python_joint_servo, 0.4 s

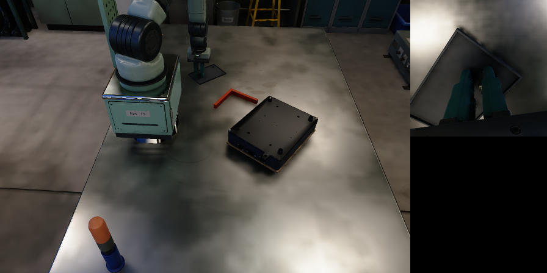R joints -66 56 2 118 -16 7 -3, 149 339 16, 0 0 -100, -100 6 0, 15. Camera 266 -872 831, -5 70 -71, 100 7 -1
arm.servo_j([-1.157, 0.970, 0.039, 2.052, -0.284, 0.123, -0.049])
arm.gripper.move(0.015)

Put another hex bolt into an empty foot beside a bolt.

arm.servo_j([-1.158, 0.972, 0.038, 2.050, -0.284, 0.121, -0.049])
arm.gripper.move(0.010)
